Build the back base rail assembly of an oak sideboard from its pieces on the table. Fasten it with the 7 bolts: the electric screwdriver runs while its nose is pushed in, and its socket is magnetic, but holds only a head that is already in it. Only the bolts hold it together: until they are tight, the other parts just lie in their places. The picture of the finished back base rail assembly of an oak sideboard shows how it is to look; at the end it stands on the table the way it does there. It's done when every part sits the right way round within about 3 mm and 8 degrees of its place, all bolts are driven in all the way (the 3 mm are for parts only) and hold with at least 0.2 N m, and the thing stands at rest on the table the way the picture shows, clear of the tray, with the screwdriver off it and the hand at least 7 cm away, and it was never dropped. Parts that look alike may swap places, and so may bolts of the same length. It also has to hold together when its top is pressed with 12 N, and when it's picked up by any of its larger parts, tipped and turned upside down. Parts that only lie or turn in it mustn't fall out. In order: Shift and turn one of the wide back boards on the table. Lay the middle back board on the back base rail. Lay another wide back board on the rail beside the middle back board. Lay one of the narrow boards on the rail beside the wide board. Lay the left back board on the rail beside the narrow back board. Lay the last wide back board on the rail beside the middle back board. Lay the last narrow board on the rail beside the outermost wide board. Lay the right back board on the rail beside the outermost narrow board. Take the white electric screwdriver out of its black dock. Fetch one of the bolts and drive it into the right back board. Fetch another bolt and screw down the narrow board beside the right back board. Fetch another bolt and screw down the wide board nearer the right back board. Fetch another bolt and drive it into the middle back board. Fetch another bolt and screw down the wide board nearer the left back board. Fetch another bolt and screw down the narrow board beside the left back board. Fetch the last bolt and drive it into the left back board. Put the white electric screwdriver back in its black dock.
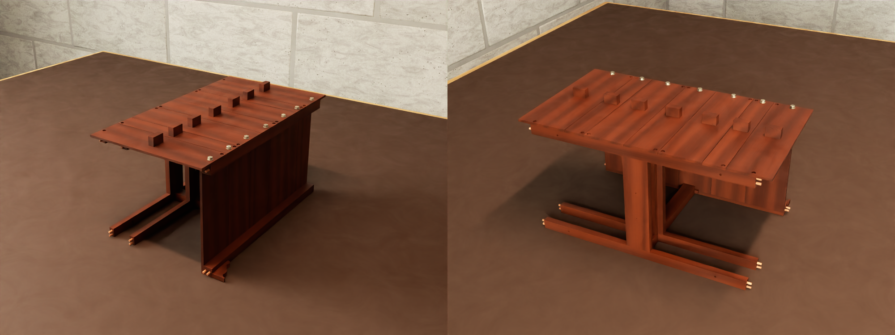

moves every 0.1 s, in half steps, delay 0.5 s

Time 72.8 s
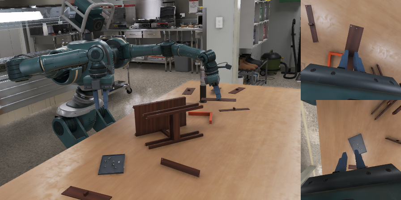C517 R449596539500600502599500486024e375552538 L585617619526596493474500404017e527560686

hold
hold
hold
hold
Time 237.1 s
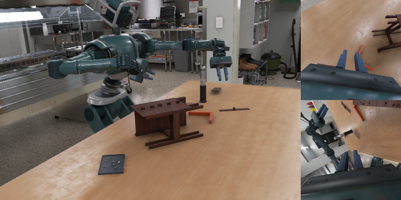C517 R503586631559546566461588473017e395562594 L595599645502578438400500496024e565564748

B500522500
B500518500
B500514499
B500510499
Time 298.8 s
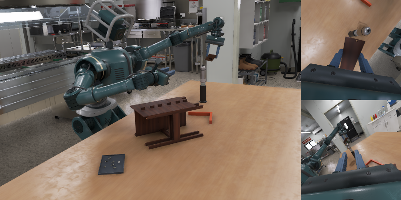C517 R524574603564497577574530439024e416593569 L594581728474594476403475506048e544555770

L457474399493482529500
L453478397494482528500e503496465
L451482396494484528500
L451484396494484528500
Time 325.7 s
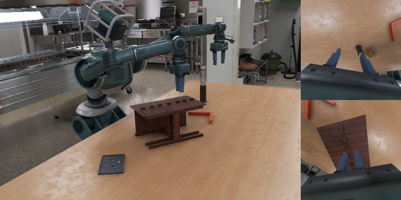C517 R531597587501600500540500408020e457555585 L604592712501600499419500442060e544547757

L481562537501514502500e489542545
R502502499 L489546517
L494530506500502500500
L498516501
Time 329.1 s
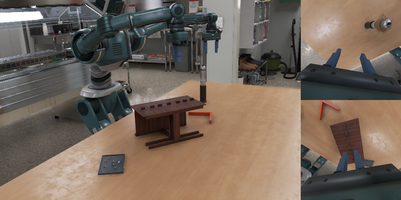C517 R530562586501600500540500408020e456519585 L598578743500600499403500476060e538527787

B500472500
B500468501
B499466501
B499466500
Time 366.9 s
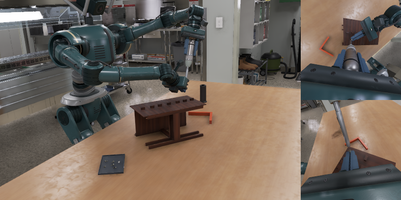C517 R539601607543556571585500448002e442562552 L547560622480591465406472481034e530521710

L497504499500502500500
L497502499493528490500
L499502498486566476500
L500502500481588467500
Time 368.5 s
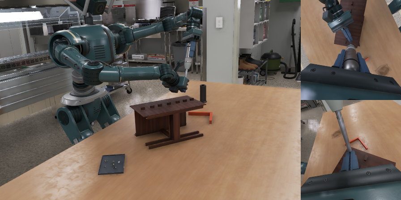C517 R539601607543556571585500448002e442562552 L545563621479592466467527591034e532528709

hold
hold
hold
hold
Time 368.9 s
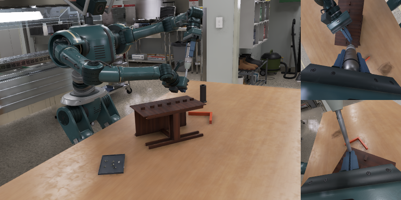C517 R539601607543556571585499448002e442562552 L545563621479592466470527591034e532528708

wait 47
R500498500500500500515
hold
hold
hold
hold
R494498494
R487490484
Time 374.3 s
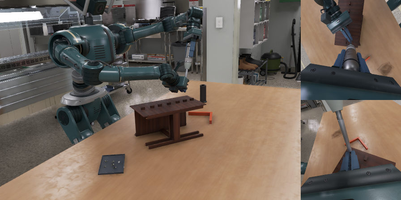C517 R539601607543556571585499448009e442562552 L545563621479592466470527591034e532528708

R476478468499500503500
R462470450498502504500
R449474438495506511500 L496498498507500496500
R439484425492508520494 L491502497515500490500
R431496421488510525500 L477506491528500481500
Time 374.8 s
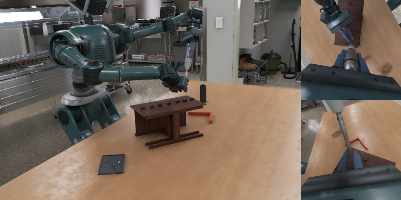C517 R538601607543556571585500448017e441562552 L545563621479592466470527591034e532528708

R430502419486514526500 L468512485540500474500
R429508418486516526500 L470514484538500475500
R427510419486514526500 L480514487527500482500
R427512419486514526500e447472485 L491514497516500492500
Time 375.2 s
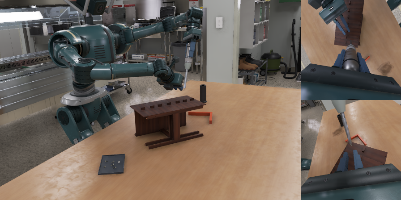C517 R531595597543559568584502446017e433558546 L545563621480593468470526592034e532528707

R429510418487516523500 L497512499
R428514420485516522500 L498506501
R429520422485514522500 L497502499
R429522422486514519500
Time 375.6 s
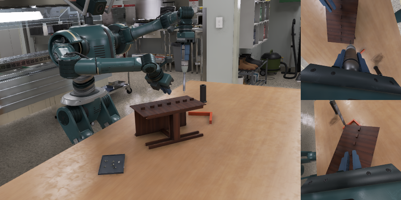C517 R516595579537573558577511437011e421551540 L539566618496600493473506596034e528521695

R429526425486516519500
R429532429484518520500 L500498500
R434538433483518518500
R436542432483518518500
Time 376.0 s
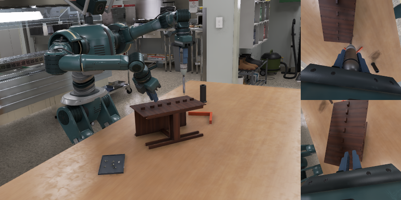C517 R502598563530583548568516429011e410546537 L538569618499600500473500596034e527521691

R434542429483518518500e471496500
R433546427481518518500
R436548432481520518500
R441560436481520518500
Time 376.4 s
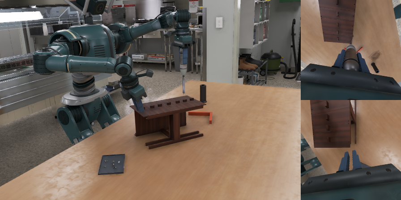C517 R485604545522592533555517418011e400545536 L538569618499600500473500596034e527521691

R450572442480518513500
R459582453483516511500
R469584463488512508500
R480576480493506504500
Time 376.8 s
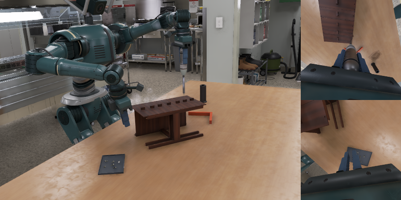C517 R471613529513597519541512410011e393545536 L538569618499600500473500596034e527521691

R488562493
R497542499497502499500
R500526500
R501512502
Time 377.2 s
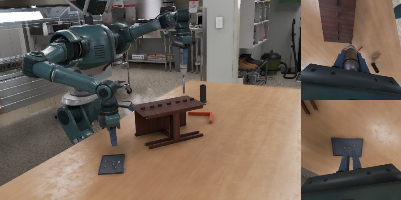C517 R461626517505600505529504404011e391549536 L538569618499600500473500596034e527521691

hold
hold
hold
hold
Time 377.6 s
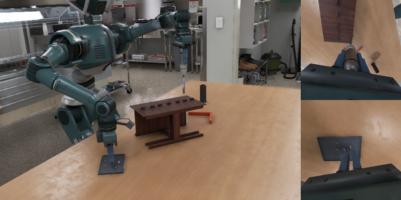C517 R457642514502600501524500403011e394553537 L538569618499600500473500596034e527521691

hold
hold
hold
R500500500
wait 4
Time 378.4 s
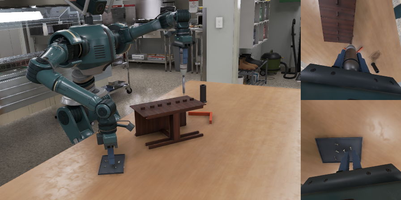C517 R457644514502600500524500403011e394554537 L538569618499600500473500596034e527521691

hold
hold
hold
hold
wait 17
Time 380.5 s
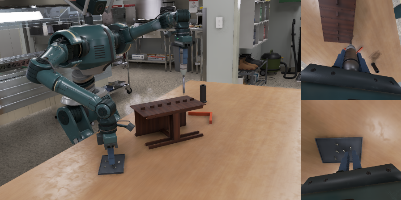C517 R457644514502600500524500403011e394554537 L538569618499600500473500596034e527521691

hold
hold
hold
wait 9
R499506498
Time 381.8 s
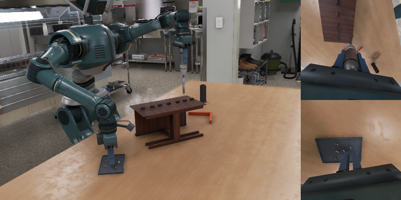C517 R457644514502600500524500403011e394554537 L538569618499600500473500596034e527521691

R498514497 L498502501
R498522497e513502498 L498504501
R501526497 L499504503
R501522497 L501502502
R500516500500500500489 L500500500
R500508500 L498502501
L498502501
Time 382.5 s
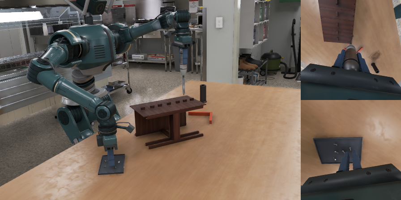C517 R457646513502600500524500403011e394554537 L538569618499600500473500596034e527521691

L500502500
hold
L500502500e497494499
L500504500
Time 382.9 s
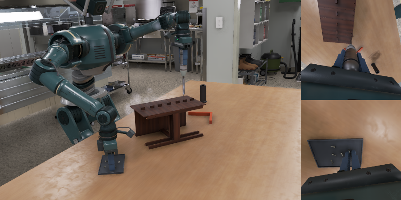C517 R457650513502600500524500403003e397555537 L538570618499600500473500596034e527522691

hold
hold
hold
hold
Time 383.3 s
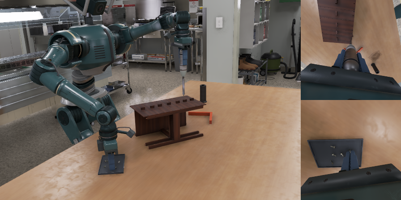C517 R457650513502600500524500403002e397555537 L538571618499600500473500596034e527522692

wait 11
L500500500
L498498501
L498496501
L500494500
hold
hold
L500498500
L500500500
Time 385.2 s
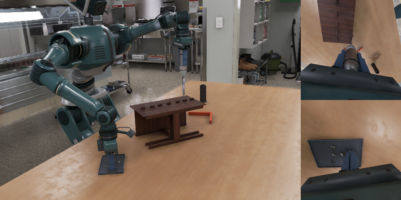C517 R457650513502600500524500403002e397556537 L538571618499600499473500596034e527521692

L500502500
L499504498
L499504498
hold
L499504498
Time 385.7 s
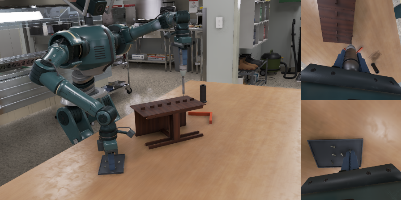C517 R457650513502600500524500403002e397556537 L538570618499600500473500596034e527521692

hold
hold
hold
hold
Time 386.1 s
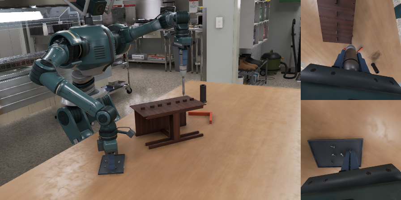C517 R457650513502600500524500403002e397556537 L538571618499600500473500596034e527521691

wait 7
L500502500
L500498500
L500496500
L500494500
hold
hold
L499498498
L499500498
hold
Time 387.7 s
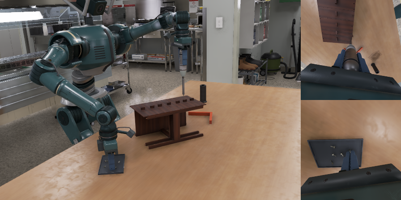C517 R457650513502600500524500403002e397556537 L538571618499600500473500596034e527521692

L500502500
L500502500
L498504501
hold
hold
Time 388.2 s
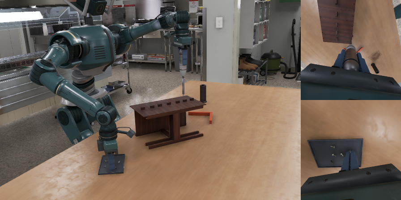C517 R457650513502600500524500403002e397556537 L538570618499600500473500596034e527521692

L499498498
hold
hold
L500498500
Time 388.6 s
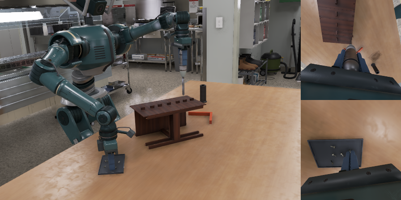C517 R457650513502600500524500403002e397556537 L538571618499600499473500596034e527522692

hold
hold
hold
hold
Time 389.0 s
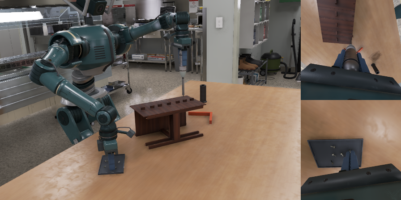C517 R457650513502600500524500403002e397556537 L537571618499600500473500596034e527522692

R498496501
R498484501
R501460502
R503434505500498500500
R509414511502496499500
R518404517506496498500
R529402526509494496500
R536408536510490493500
R540416546513486491500 L498500501
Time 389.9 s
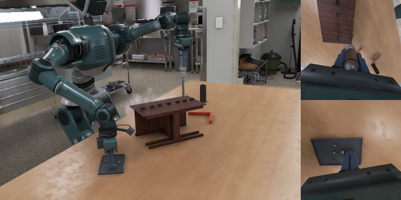C517 R457647513502600500524500403002e395554537 L538571618499600500473500596034e527522692

R543426558517484489500e507478500 L498506501
R550436568517482486500 L498510501
R557446575519482485500 L499510503
R563458578519482485500 L501512502
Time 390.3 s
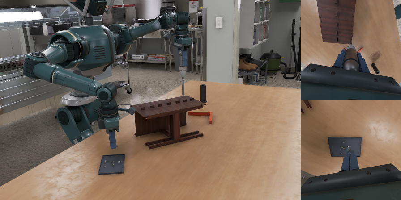C517 R461626517504600504527503404002e391548536 L537571618499600500473500596034e527522692

R569466579516482485500 L500510500
R572472577513484484500 L500510500
R574476576515484483500e549496501
R573480574515486483500 L500510500e499510498
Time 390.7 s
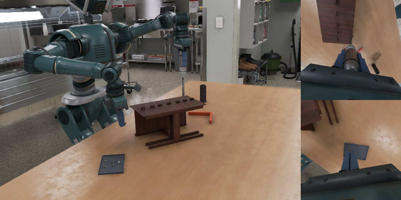C517 R469611527510599514537509407002e392544536 L537572618500600499473500596034e528521692

R575486573515486483500e551504505
R570492574513486484500
R570492576514486481500
R566500579513486480500
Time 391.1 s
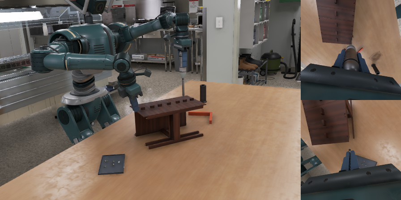C517 R485601547519594529552516416002e400544536 L537573618500600499473501596034e528521692

R568498577513486480500
R570498581513486480500 L500510500
R573500581515486478500
R573506581513486477500e557528525
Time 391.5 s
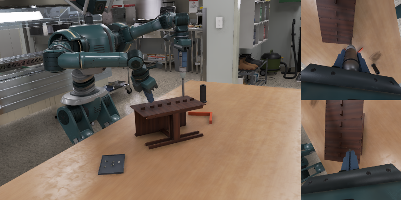C517 R500598563526587542563518424002e412544537 L537573618500600499473500596034e528521692

R572512580513486472500
R568518577515486471500
R565526572515486471500
R549530556511490476500
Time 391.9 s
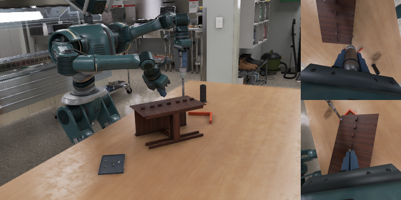C517 R515597581533578553573515433002e423549541 L537573618500600499473501596034e528521692

R530530535507494486500
R515526516503498493500
R508520504
R503516501
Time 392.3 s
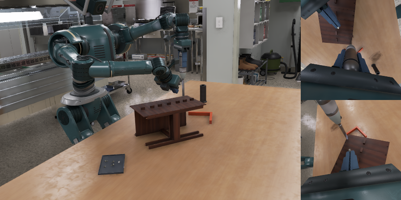C517 R530600599539565565582507443002e435558547 L537573618500600499473501596034e528522692

R502512499 L501510502
R502510499
R500510500
R500510500
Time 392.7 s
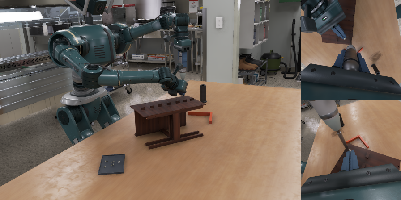C517 R538605608543556571586500448002e441566553 L537573618500600499473501596034e528522692

R500508500
L498510501
R502502499
hold
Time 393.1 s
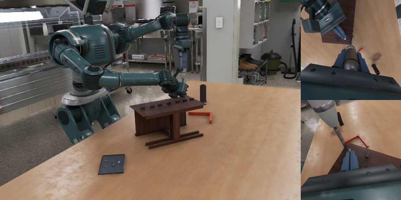C517 R538608608543556571585499448002e441567554 L537573618499600499473501596034e528522692

L501510502
hold
hold
hold
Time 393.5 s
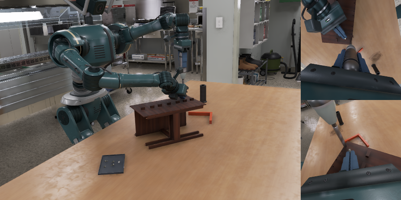C517 R538610608543556571585500448002e441568554 L537574618500600499473501596034e528522692

hold
hold
hold
hold
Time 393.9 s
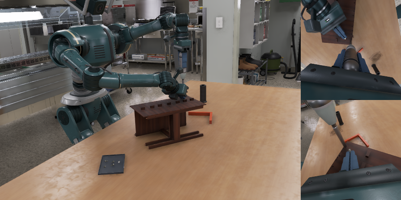C517 R538610608543556571585500448002e441568554 L537574618500600499473501596034e528522692

hold
hold
hold
hold
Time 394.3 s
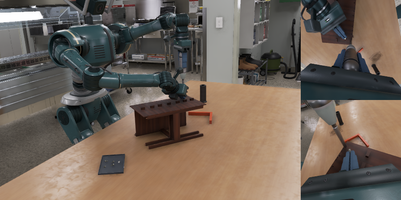C517 R538610608543556571585500448002e441568554 L537574618500600499473501596034e528522692

R501502502
hold
hold
hold
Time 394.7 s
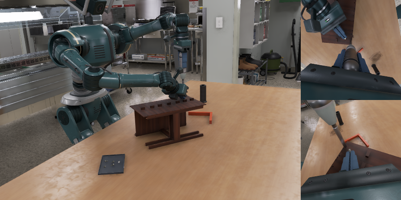C517 R538610608543556571585500448002e441568554 L537574618499600499472501596034e528522692

hold
hold
hold
hold
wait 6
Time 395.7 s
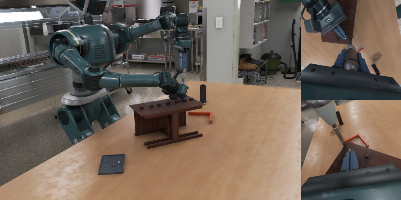C517 R538610608543556571585500448002e441568554 L537574618500600499473501596034e528522692

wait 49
L500506500
L500504500
R502504499 L500502500
L502500499
L502496499
L503494501
L503488501
R499504498 L501480502
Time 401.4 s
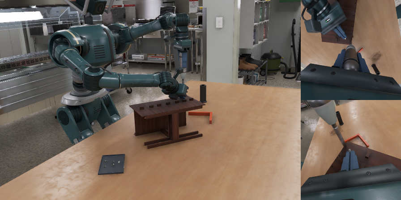C517 R538610608543556571585500448002e441568554 L537574618500600499473501596034e528522692

R499498498 L500474500
R499488498 L497474499
R499474498 L499460503498500501500
R500464500 L503438505495500503500
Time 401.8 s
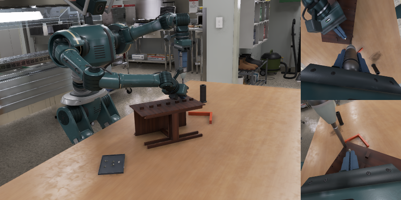C517 R538610608543556571586500448002e441568554 L538573618499600499473500596034e528522692

R500468500 L513434513486500507500
R500478500 L525446520476500514500
R498490501 L536476526468500521500
L545506528462500525500
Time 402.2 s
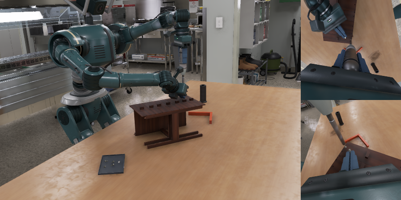C517 R538608608543556571585500448002e441568554 L538568618499600500473500596034e527520692

L536522522467500519500
L519522511479500512500
L500516500490500507500
L495512496
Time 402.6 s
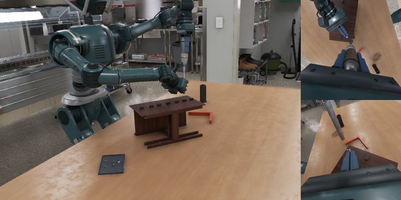C517 R538602607543556571585500448002e441565553 L541556621491599486473511596034e527518697

R500500500 L495508496
L499504498
hold
L500498500
